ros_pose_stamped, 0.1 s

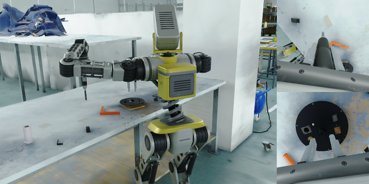R 561 36 113, 0 -1 -100, -39 -92 1, 35. L 375 398 273, 0 -2 -100, 98 -18 0, 31. Base. Camera -1302 637 649, 91 -32 -27, -34 -94 -3
right_pose: {position: {x: 0.5606, y: 0.0358, z: 0.1130}, orientation: {x: 0.980, y: -0.201, z: -0.001, w: 0.004}}
right_gripper: {position: 0.0346}
left_pose: {position: {x: 0.3750, y: 0.3983, z: 0.2733}, orientation: {x: 0.770, y: 0.639, z: -0.009, w: 0.008}}
left_gripper: {position: 0.0307}
base: {forward: 0.0000, left: 0.0000, turn_left: 0.000}

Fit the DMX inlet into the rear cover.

right_pose: {position: {x: 0.5611, y: 0.0244, z: 0.1130}, orientation: {x: 0.978, y: -0.209, z: -0.001, w: 0.004}}
left_pose: {position: {x: 0.3823, y: 0.3904, z: 0.2743}, orientation: {x: 0.775, y: 0.632, z: -0.003, w: 0.009}}
left_gripper: {position: 0.0000}
base: {forward: 0.0000, left: 0.0000, turn_left: 0.080}
